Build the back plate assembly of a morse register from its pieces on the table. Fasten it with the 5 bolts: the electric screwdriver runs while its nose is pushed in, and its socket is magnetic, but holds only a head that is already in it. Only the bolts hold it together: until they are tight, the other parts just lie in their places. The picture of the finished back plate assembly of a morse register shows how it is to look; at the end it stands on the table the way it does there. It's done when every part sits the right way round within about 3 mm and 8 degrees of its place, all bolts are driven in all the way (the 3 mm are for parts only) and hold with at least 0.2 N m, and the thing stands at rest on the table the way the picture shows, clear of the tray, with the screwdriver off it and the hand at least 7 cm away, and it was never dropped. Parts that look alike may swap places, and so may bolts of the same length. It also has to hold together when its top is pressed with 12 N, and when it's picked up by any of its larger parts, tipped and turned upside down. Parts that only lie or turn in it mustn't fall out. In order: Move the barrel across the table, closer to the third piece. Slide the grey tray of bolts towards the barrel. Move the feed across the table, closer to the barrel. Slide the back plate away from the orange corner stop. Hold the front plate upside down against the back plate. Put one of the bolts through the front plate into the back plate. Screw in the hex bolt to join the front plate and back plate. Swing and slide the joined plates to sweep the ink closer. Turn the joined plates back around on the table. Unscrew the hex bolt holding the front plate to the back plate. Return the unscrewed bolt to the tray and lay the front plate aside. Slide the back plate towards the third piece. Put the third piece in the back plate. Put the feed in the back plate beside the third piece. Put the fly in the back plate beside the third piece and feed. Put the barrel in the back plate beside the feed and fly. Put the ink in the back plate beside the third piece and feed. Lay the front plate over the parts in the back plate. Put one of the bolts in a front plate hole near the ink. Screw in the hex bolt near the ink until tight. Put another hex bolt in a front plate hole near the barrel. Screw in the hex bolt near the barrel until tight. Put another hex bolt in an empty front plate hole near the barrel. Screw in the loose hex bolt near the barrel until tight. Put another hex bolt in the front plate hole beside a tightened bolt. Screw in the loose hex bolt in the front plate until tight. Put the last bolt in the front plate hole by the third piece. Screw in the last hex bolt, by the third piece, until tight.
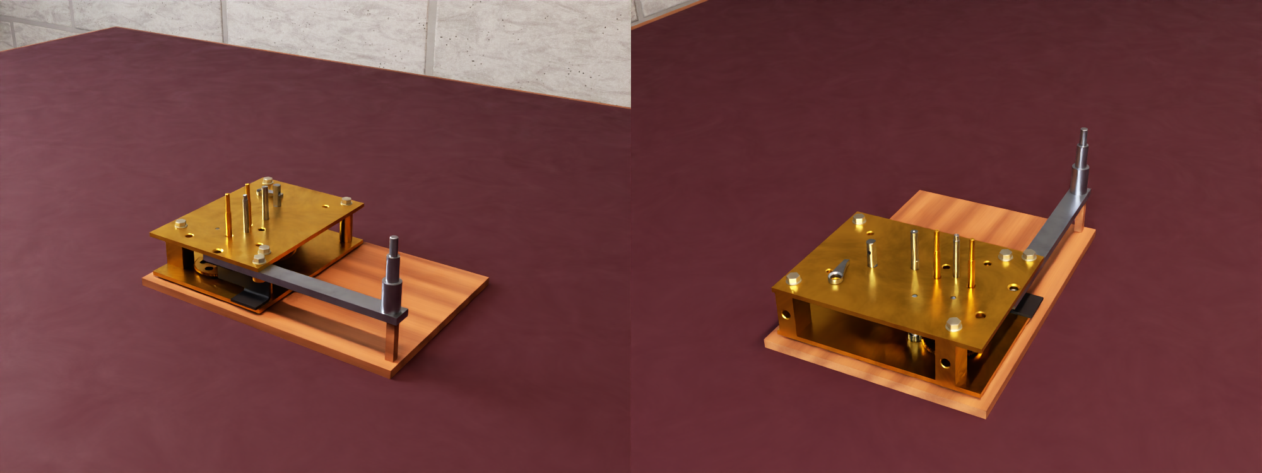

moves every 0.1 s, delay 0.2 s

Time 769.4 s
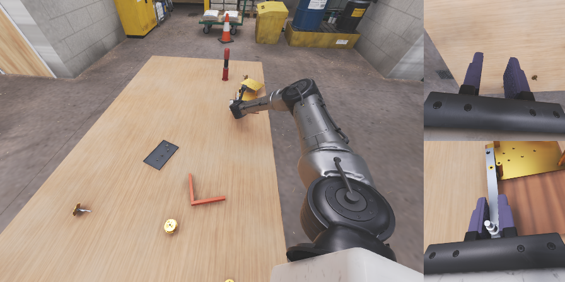C550 R536649452512545589599500487014e570578361 L406582204500600500540500592032e420541124 E435550

R507498519501500500500
R506498518
R506499517
R506499515
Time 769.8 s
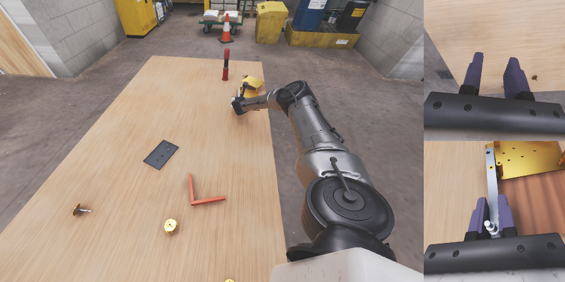C550 R539649460511544589599500487014e566580362 L406582203500600500540500592032e420541124 E435550

R505499512
hold
hold
hold
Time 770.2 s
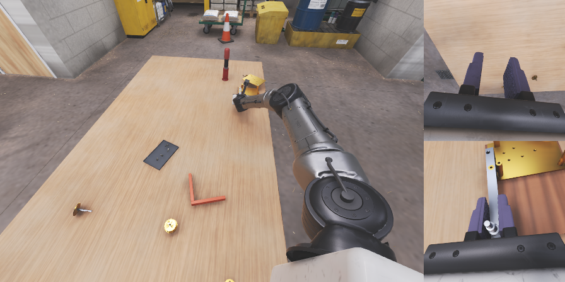C550 R541649465511544589599500487014e562583362 L406582203500600500540500592032e420541124 E435550

hold
hold
hold
R501498502 L500502501
L500504501
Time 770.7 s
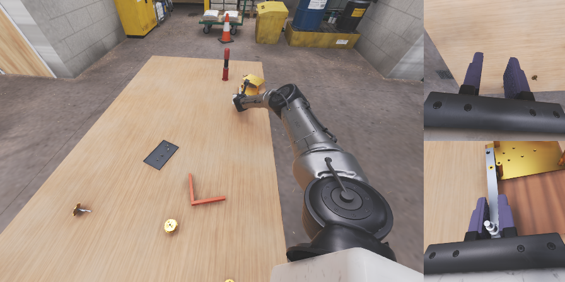C550 R541649465512544589599500487014e562583362 L406582204500600500540500592032e420541124 E435550

Re505502500 L501507501
L501511501
Re510506500 L501514500e501514499
R501498502e511508499 L500515500
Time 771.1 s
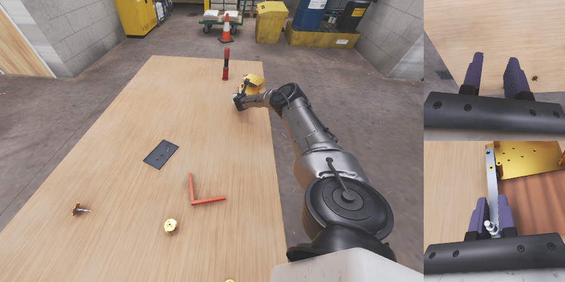C550 R541647465512544589599500487014e562581362 L406583204500600500540500592032e420541124 E435550

Re513510499 L500518501e501519500
Re512510499 L500518501e500519500
Re512512498 L500521501e500521500
Re512513498 L500521501e500521500
